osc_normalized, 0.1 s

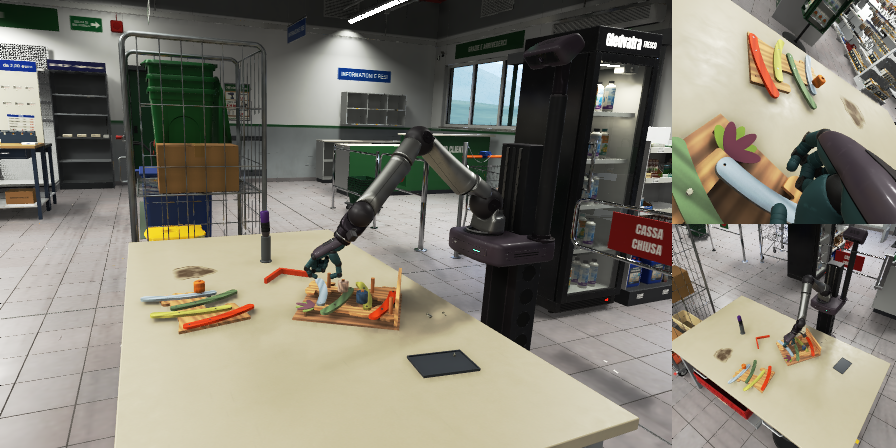R 691 28 85, -4 -3 -100, 91 -41 -3, 23, tips 16 20 106, 17 73 107, 6 43 74, -10 40 66, -22 39 59. Base. Camera 1203 1310 573, -38 -90 -22, -92 39 3

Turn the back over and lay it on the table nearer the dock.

[0.000, 0.000, 0.000, 0.000, 0.000, 0.000, 0.52, 0.000, 0.000, 0.000, 0.000, 0.000, 0.000, 0.000, 0.000, 0.000, 0.000, 0.000, 0.000, 0.000, 0.000, 0.000, 0.000, 0.000, 0.000]
